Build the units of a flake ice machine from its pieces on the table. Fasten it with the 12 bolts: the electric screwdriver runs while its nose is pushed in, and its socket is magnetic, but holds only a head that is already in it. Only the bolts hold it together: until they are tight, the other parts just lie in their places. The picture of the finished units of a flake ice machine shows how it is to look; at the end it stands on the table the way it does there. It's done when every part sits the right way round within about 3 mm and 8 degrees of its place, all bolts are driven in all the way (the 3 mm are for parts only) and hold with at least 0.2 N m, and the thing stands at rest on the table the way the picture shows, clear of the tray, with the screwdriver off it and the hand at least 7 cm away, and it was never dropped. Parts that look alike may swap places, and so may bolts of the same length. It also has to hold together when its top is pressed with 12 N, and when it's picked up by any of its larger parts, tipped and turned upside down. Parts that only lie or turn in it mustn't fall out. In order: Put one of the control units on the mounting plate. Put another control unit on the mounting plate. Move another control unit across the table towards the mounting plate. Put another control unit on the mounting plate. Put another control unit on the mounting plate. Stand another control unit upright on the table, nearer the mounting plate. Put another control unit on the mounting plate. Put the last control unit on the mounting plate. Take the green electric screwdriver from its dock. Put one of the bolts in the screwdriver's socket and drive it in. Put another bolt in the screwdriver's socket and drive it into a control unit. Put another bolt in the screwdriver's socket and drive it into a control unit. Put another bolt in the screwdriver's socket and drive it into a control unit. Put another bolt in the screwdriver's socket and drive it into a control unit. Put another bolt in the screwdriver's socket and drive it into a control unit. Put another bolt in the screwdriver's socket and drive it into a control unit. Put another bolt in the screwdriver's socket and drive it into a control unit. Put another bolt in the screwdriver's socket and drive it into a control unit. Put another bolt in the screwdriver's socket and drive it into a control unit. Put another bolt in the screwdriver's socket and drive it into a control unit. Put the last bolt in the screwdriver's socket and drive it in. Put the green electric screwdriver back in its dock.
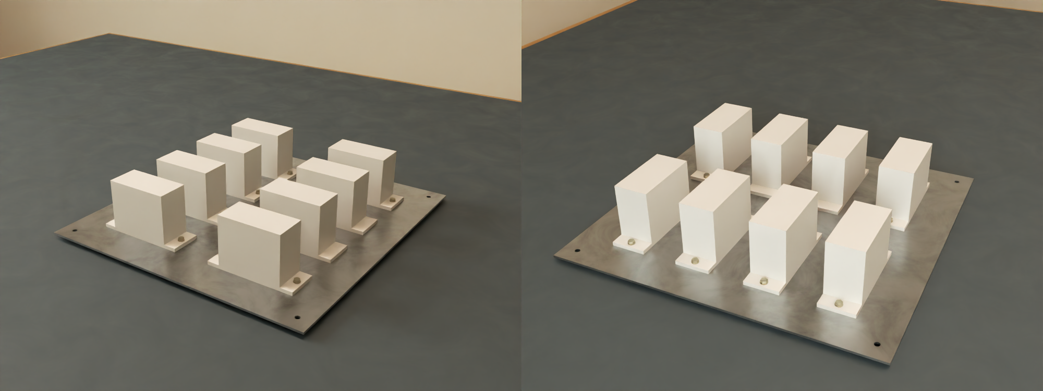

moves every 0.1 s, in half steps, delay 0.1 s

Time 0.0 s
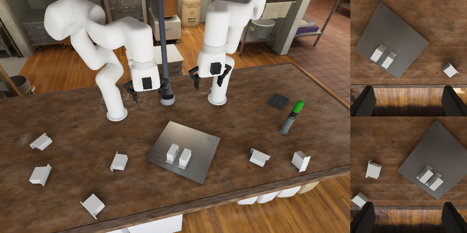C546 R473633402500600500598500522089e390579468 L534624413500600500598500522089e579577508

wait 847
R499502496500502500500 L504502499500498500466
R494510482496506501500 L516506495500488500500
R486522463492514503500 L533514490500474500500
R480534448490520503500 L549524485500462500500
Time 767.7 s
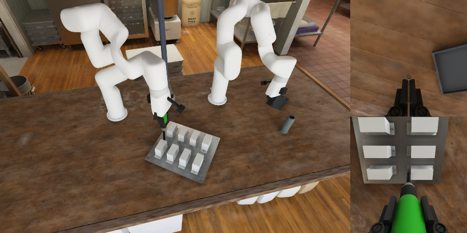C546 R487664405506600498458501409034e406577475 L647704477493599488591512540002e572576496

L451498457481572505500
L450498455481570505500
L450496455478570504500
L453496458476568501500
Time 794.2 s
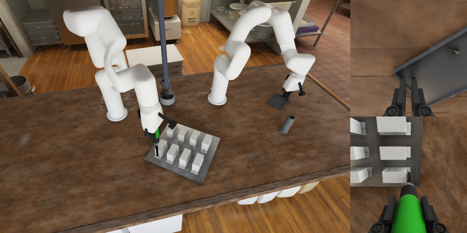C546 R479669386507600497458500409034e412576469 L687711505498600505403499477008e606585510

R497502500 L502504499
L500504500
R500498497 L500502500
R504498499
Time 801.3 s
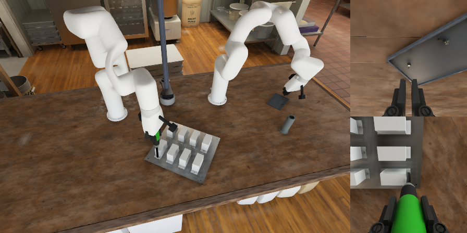C546 R479673386506600497458500409034e413576467 L683705504493595531403500477008e605584504

hold
hold
hold
hold
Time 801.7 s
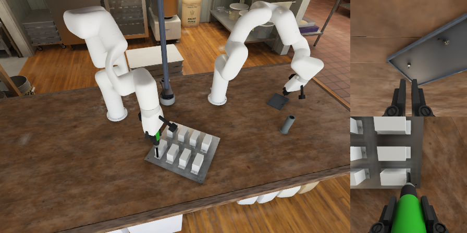C546 R479673386506600497458500409034e413576467 L683705504493595531403500477008e605584504

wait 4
R498510501
R498502501
R498494501
R500488503
R498480501
R500468500
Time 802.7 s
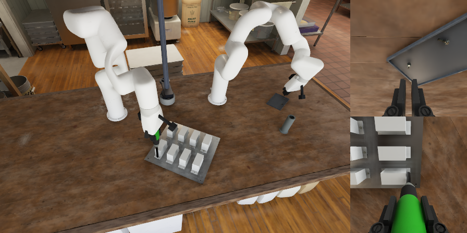C546 R479672386507600496458500409034e412576468 L683705504493595532403500477008e605584504

R500466497
R499474498
R499478498
R500484500
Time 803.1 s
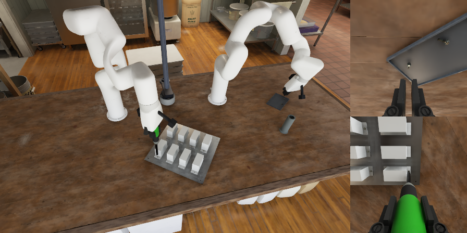C546 R478666386507600497458500409034e412576470 L683705504493595531403500477008e605584504

R500492500
hold
hold
hold
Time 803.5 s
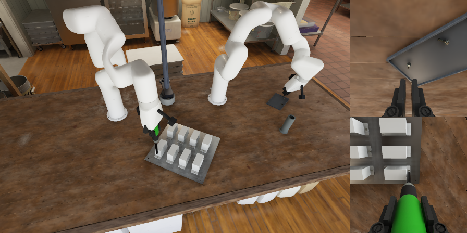C546 R478664386507600497458500409034e411576470 L683705504493595531403500477008e605584504

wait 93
L500504503500504500500
L501510504500512500500
L499520506501514502500
L498528504500512500500
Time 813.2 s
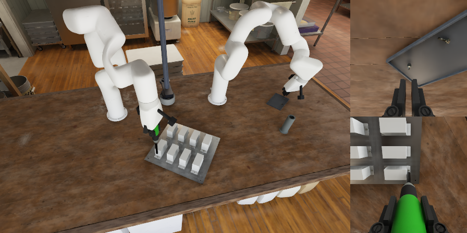C546 R478664386507600497458500409034e411576470 L684706505494595532402500482008e605584504

L497528502500508500500
L500520503
L502512499
L500510500e507504509
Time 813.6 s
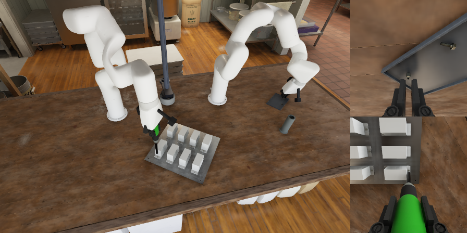C546 R478664386507600497458500409034e411576470 L683711505495594532401500487008e608585504

L502506499
L501504502
hold
hold
hold
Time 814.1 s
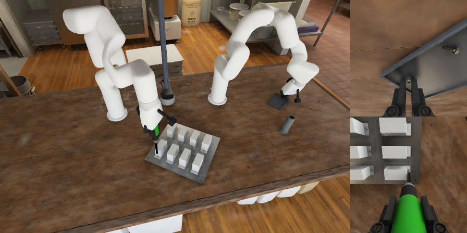C546 R478664386507600497458500409034e411576470 L683712505496595532401500487008e609586505

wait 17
L500502500500500500495
hold
hold
hold
hold
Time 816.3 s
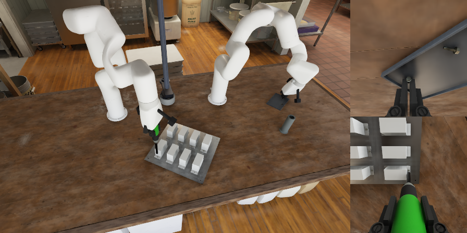C546 R478664386507600497458500409034e411576470 L684713505496595532401500487003e609586505

hold
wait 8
L498494501
L496476498
L490458490499504498500
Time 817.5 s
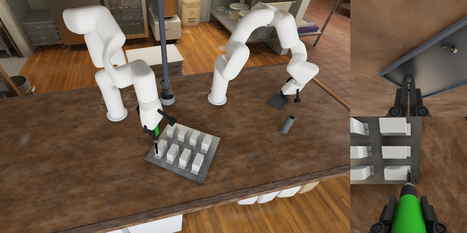C546 R478664386507600497458500409034e411576470 L683712505495594532401499487002e609586505

L467456470497512500500
L439470451496518501500
L428482437496524501500
L424494435494526502500
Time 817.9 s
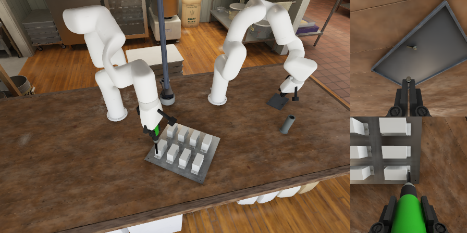C546 R479664386507600497458500409034e411576470 L674704497499595530400500497002e597581503

L421500434494526502500
L423496433493524501500
R500498500 L421496427491526502500
L427498432490526503500
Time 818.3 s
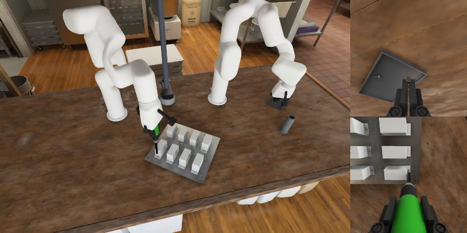C546 R478664386507600497458500409034e411576470 L657703482504596526401500517002e582577498

L422498429485526504500
L422496429484524505500
L420496426483526508500
L422494426482526509500e447504513
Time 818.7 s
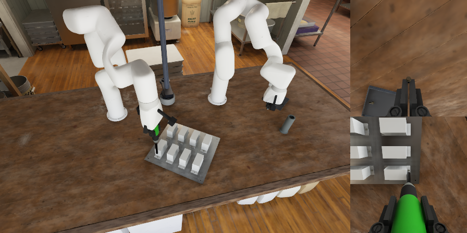C546 R479664386507600497458500409034e411576470 L640702467506599515407500536002e567576497

L421494424480528510500
L425496426480526510500
L420496426480526513500
L418494427479526516500
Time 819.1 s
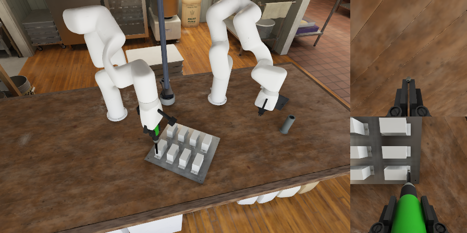C546 R479664386507600497458500409034e411576470 L623701451501600501416500554002e557577501

L421494427476526518500
R500492500 L420496426476526521500
R499472498 L422496429477526523500
R502446496 L421494427477526526500
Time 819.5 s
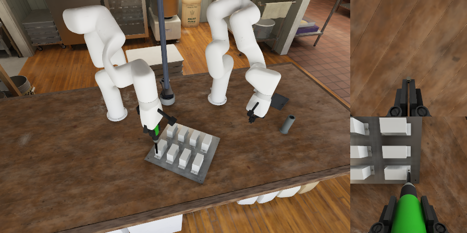C546 R478663387507600497458500409034e411576470 L605701435487598487429500570002e558577506

R508420497500502500500 L418494427478526527500e533494477
R522416498501504502500 L418492427478526527500
R555430496500510503500 L415490427479526532500
R585456495499516506500 L416492428479526534500
